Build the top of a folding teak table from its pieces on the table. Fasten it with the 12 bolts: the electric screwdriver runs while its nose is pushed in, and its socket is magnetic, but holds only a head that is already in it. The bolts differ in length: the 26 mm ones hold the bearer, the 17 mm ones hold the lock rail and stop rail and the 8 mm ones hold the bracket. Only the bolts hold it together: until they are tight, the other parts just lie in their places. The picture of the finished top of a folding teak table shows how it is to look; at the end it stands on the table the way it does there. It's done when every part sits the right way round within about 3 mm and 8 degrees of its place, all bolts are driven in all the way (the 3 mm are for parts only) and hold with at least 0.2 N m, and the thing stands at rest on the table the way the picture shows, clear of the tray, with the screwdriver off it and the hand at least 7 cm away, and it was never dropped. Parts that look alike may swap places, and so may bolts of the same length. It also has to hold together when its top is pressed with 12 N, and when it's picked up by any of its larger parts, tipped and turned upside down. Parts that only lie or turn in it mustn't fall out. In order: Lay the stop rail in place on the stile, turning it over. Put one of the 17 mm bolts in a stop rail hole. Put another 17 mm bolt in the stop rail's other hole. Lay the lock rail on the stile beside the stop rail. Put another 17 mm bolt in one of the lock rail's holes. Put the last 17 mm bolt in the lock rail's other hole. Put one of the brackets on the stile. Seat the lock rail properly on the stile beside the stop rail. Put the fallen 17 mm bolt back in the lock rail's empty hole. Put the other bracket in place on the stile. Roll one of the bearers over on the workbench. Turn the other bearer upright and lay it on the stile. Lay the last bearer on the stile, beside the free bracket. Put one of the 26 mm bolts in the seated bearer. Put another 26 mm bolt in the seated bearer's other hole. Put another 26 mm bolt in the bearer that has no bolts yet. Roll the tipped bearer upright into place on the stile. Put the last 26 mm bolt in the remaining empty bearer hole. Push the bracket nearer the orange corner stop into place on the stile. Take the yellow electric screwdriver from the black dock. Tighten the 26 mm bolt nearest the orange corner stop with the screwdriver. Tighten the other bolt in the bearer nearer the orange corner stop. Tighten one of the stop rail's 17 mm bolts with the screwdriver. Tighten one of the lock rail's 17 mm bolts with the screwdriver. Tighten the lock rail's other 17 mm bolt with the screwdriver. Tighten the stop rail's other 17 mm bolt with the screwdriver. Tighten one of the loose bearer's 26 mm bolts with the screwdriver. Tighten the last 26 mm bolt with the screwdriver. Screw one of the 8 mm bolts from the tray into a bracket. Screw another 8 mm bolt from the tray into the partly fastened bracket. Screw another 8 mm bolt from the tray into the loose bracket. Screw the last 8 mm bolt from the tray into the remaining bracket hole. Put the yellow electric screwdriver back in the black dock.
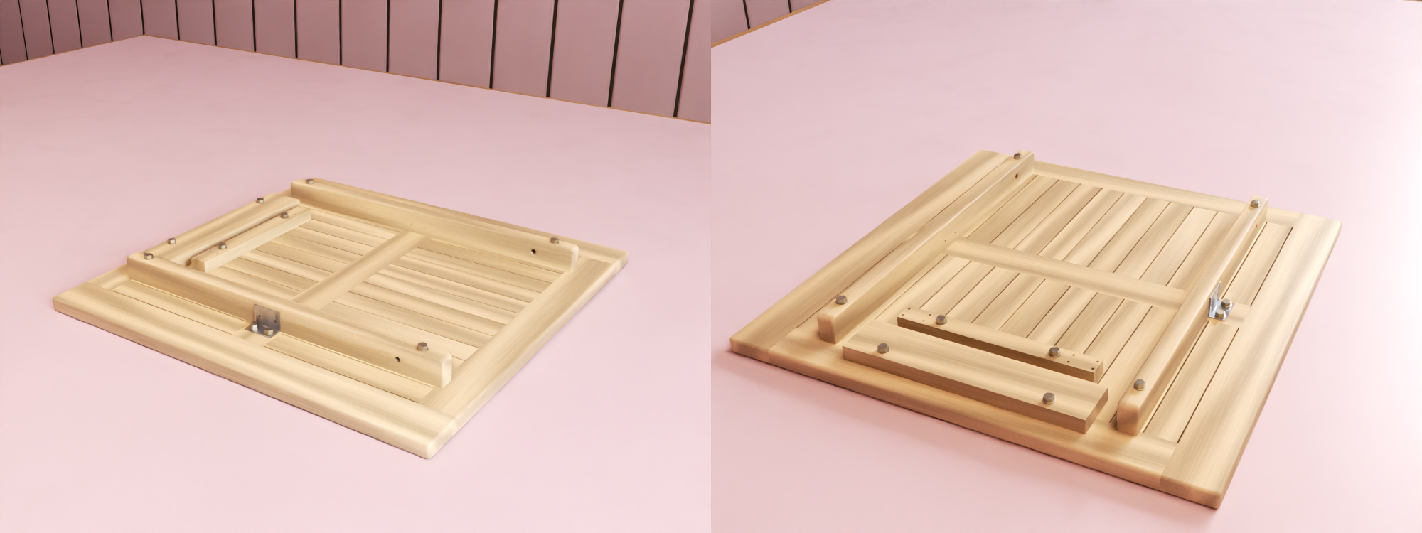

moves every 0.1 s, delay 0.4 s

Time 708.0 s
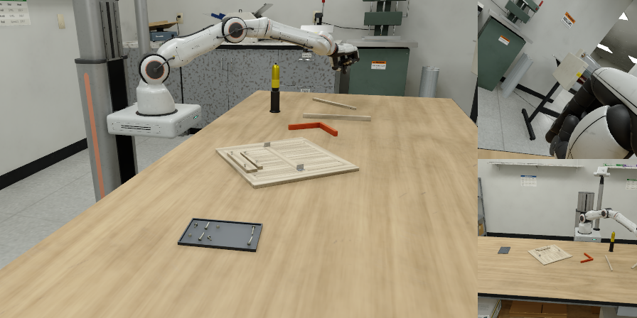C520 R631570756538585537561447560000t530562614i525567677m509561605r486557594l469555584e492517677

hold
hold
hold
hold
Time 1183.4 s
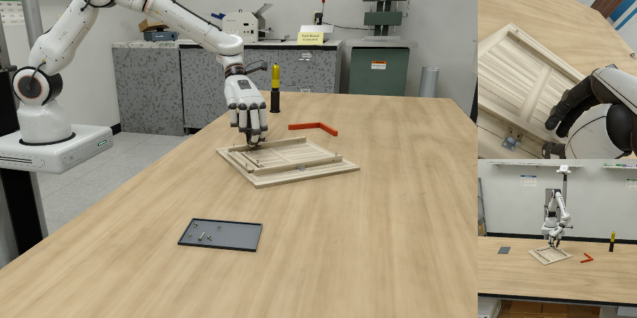C520 R507591541501600498532498405017t521547676i533586678m509586677r486557594l470556585e397483568

R477493486
R473496484
R471498484
R471498484
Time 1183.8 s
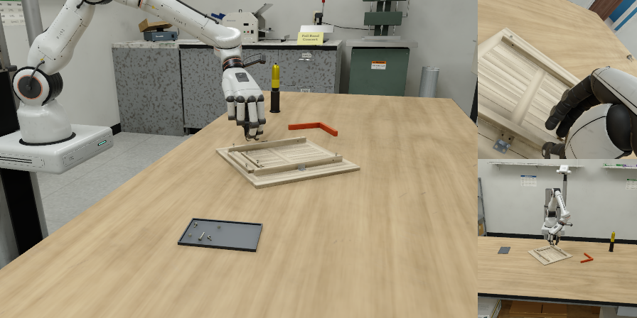C520 R505585539501600498532498405017t521547676i533586678m509586677r486557594l470556585e393480568

R473498485
R477498487
R483499490
R489498494
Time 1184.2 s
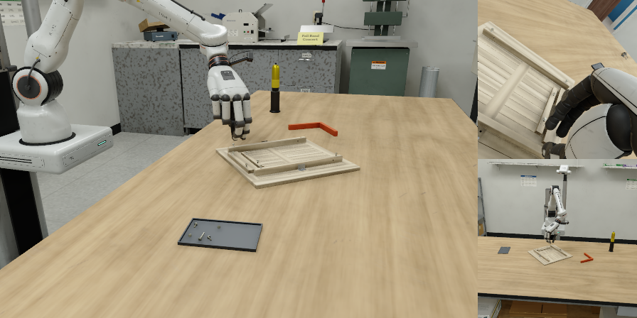C520 R494583533501600498533498405017t521547676i533586678m509586677r486557594l470556585e384474565

R494498497
hold
hold
hold
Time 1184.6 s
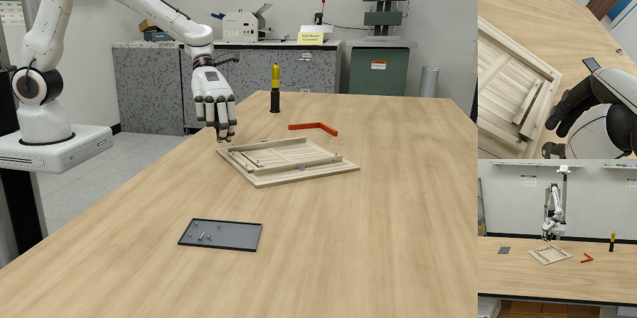C520 R485583528501600499533498405017t521547676i533586678m509586677r486557594l470556585e377470564

hold
hold
hold
hold
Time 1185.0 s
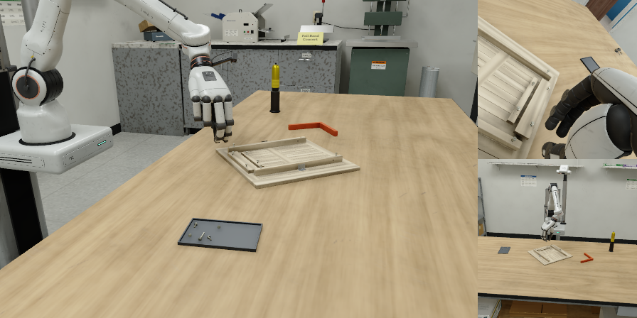C520 R483583527501600498532498405017t521547676i533586678m509586677r486557594l470556585e376470564

hold
hold
hold
hold
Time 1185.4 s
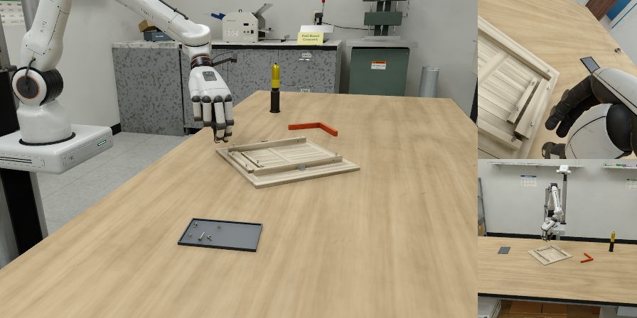C520 R483583527501600498532498405017t521547676i533586678m509586677r486557594l470556585e376470564

hold
hold
hold
hold
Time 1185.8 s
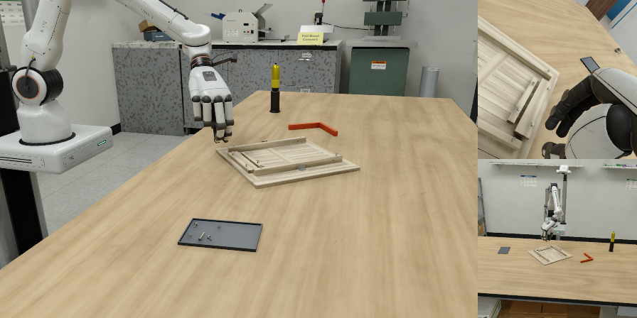C520 R483583527501600498532498405017t521547676i533586678m509586677r486557594l470556585e376470564

hold
hold
hold
hold
